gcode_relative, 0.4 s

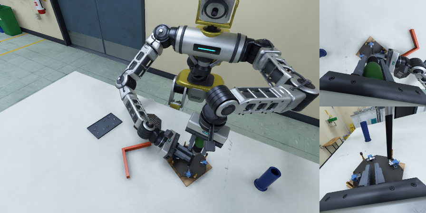R 466 42 43, 5 93 -37, 100 -6 1, 13. L 515 59 190, 1 -8 -100, -17 -98 8, 36. Base. Camera 856 24 658, -70 -21 -68, -32 95 4

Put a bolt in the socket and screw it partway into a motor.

T1 G91 G1 X-0.1 Y0.1 Z0.5
T2 G91 G1 X14.1 Y-12.5 Z-19.0 A3.9 B0.1 C0.0 S26.5
